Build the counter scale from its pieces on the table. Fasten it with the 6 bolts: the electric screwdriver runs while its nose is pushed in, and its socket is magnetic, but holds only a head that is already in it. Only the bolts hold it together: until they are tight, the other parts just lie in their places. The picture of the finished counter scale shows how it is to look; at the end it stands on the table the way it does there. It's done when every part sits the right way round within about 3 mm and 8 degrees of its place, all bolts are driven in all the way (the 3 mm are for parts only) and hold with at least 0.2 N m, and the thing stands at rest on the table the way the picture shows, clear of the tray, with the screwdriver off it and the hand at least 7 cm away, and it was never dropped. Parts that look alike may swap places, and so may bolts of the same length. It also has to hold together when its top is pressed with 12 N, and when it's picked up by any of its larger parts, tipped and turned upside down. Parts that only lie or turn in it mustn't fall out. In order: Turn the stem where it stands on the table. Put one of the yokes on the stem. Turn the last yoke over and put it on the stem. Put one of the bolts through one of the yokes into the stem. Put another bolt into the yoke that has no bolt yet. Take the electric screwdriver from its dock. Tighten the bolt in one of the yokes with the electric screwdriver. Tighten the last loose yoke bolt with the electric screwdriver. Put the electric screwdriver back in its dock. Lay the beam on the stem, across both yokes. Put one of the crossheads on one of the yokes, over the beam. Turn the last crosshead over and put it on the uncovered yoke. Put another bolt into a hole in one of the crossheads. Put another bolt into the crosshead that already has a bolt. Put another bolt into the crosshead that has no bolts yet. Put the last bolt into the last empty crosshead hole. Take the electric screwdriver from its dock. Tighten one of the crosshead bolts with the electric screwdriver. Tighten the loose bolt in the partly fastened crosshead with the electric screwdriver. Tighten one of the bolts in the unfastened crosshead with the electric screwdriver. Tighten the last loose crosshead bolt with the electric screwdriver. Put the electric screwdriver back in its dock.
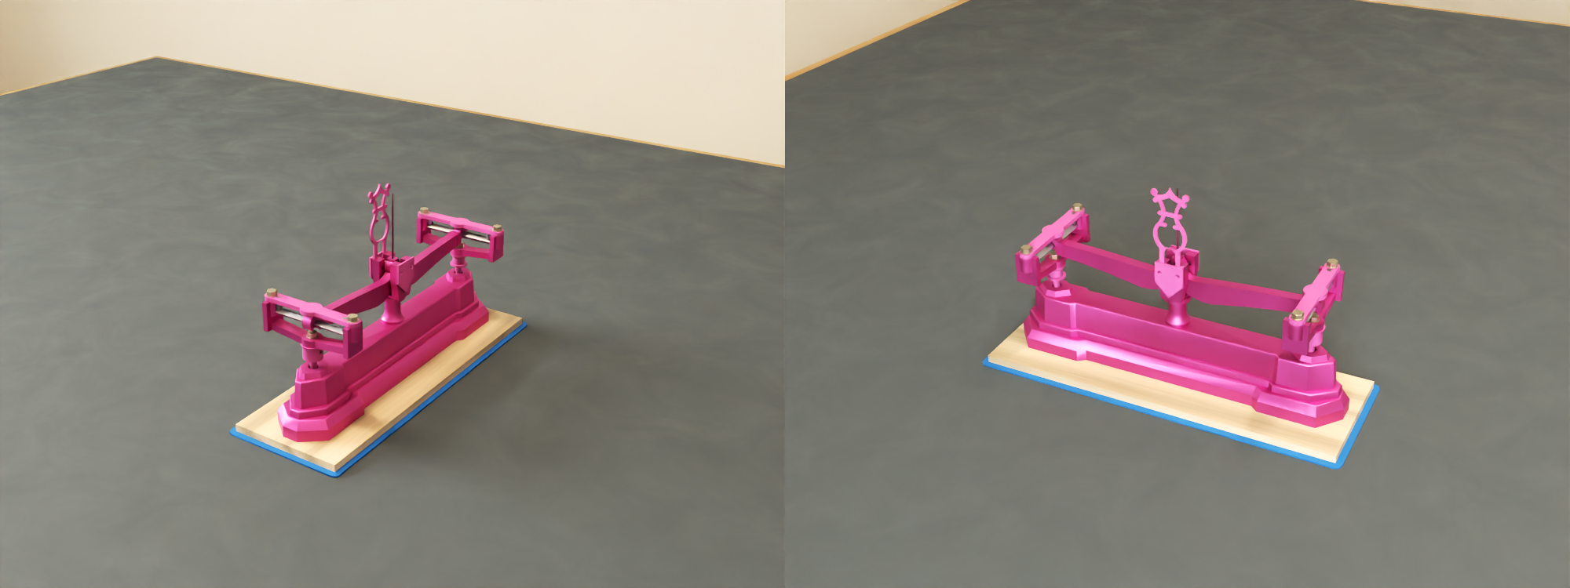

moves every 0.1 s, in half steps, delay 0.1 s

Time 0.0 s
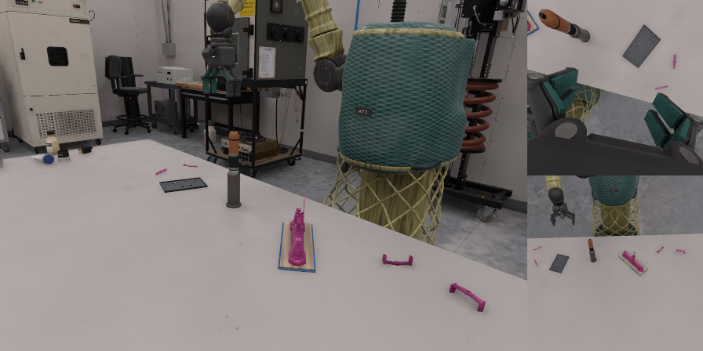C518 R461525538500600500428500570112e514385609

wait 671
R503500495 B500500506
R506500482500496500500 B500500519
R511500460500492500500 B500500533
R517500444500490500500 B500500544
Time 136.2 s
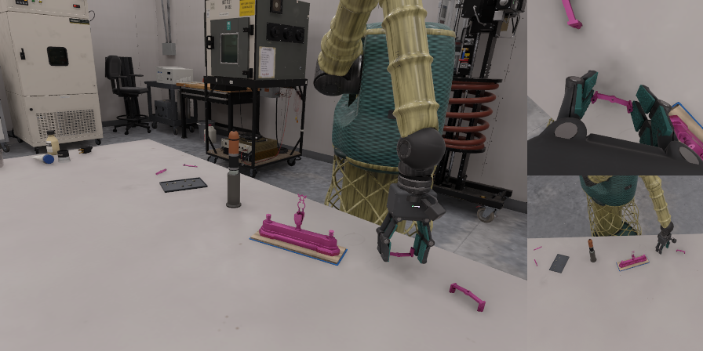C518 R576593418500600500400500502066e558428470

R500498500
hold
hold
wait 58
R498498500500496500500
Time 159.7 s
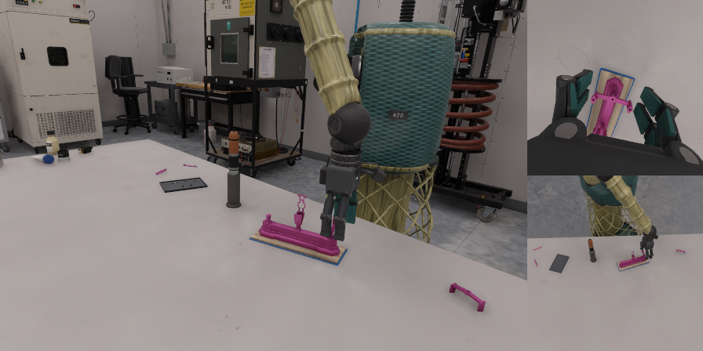C518 R542584429501600502455503411079e508425484

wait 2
R502498501
R502496501
R502492500
R500486498
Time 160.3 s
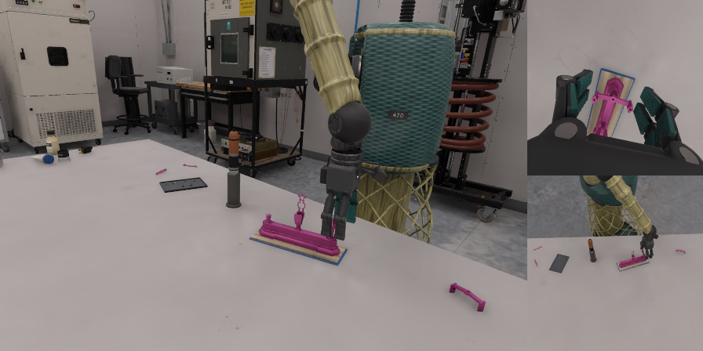C518 R543583429501600502455503411079e508425485

R500480500
R500474500
R500472500
R501474498
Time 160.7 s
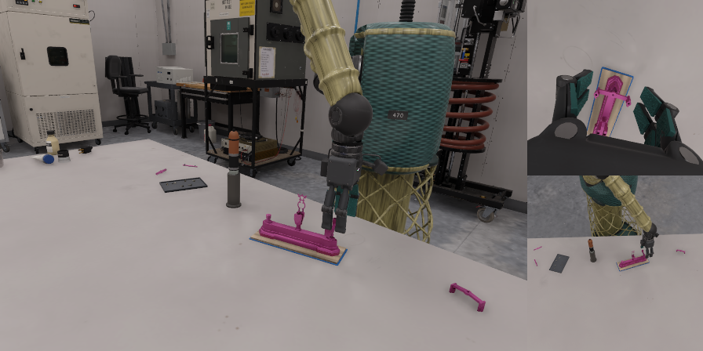C518 R543578429501600502455503411079e507422488

R501480498
R500486500
hold
hold
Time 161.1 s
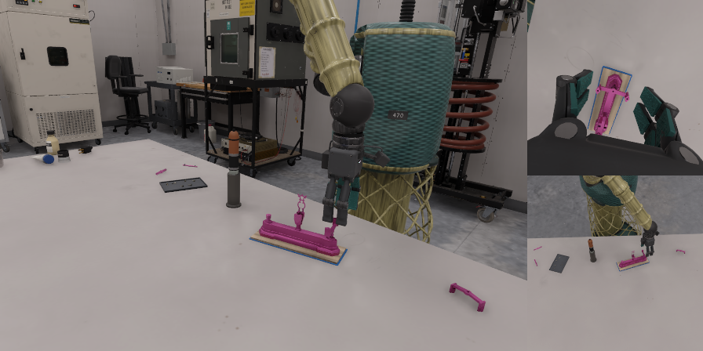C518 R543574429501600502455503411079e506420490

hold
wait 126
R507500494500496502500
R517504487500492502500
R535510475500484502500
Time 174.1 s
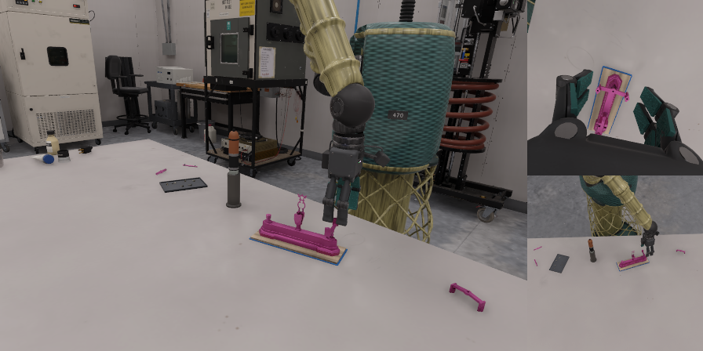C518 R544575428501600502456502410079e508421489

R548512463500476502500e522526464
R560516454499468502500
R571520447499464502500
R576522443499462502500
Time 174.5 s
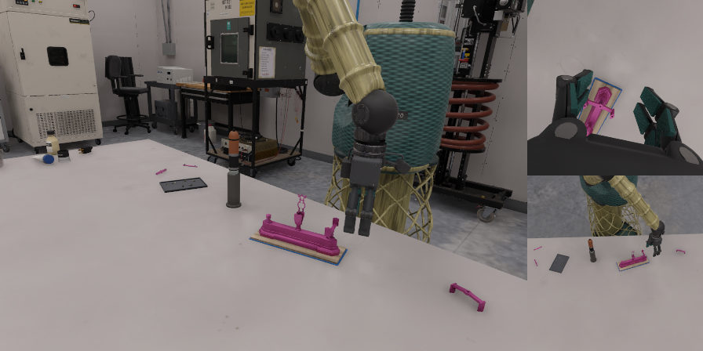C518 R555578419499600502476502403079e515428479

R580524441498460500500e536548448
R578526441498460500500
R575528444498460500500
R575530446498460499500
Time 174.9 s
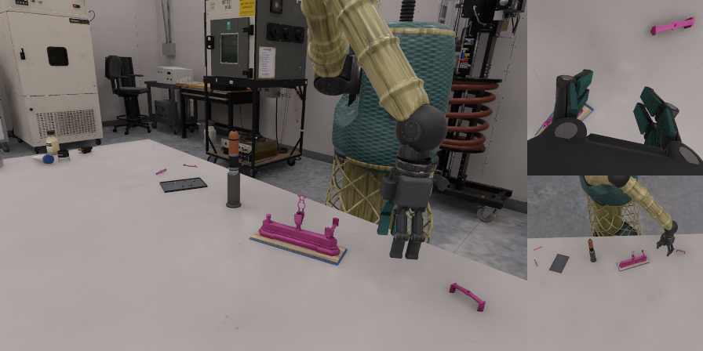C518 R572583406497600501506502400079e524439468

R575530446497460497500e525562459
R570532449499464496500
R560536454499468496500
R548534463497474497500
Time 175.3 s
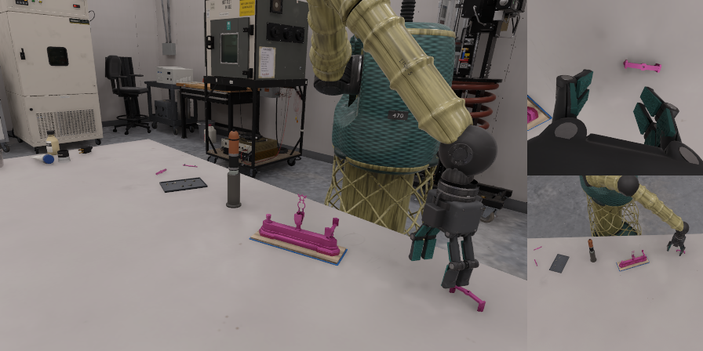C518 R588591395498600501534501406079e530453459

R531528476497484497500
R515520488499492496500
R505514497
hold
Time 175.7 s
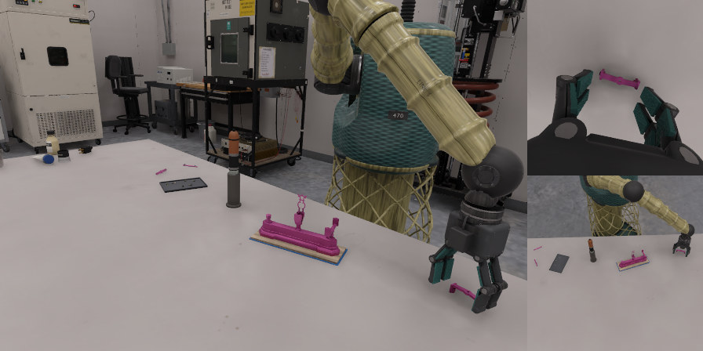C518 R594597390500600500545500411079e532460455

R500500500
hold
hold
hold
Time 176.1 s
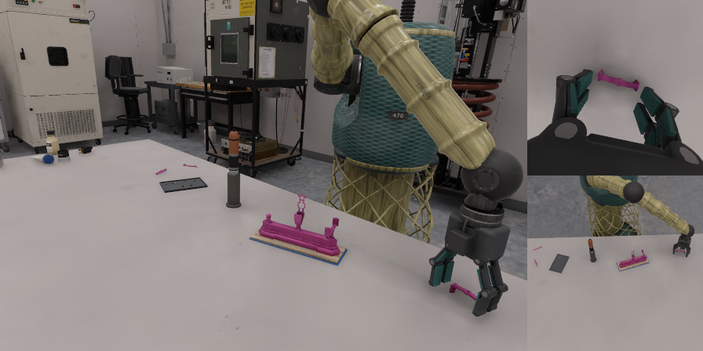C518 R594597390500600500545500410079e532460455

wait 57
R500502500
R502506500
R502510501
R502512501
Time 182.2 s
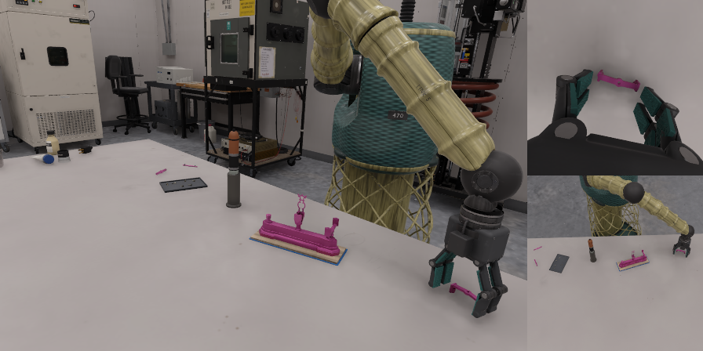C518 R594598390500600500544500410079e532460455

R502512501500498500500
R502510500
R500506500
hold
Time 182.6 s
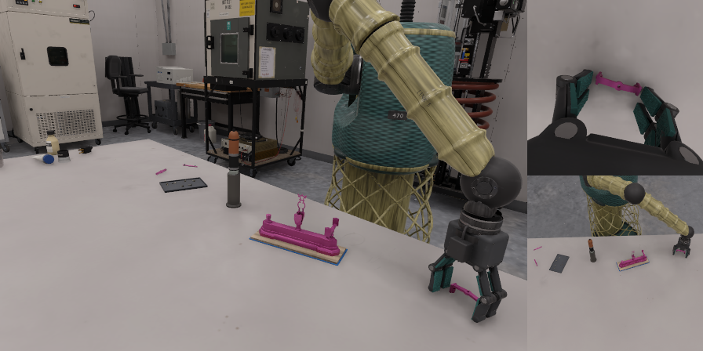C518 R595600390500600500545500411079e533462454

hold
R500500500500500500482
R500500500
hold
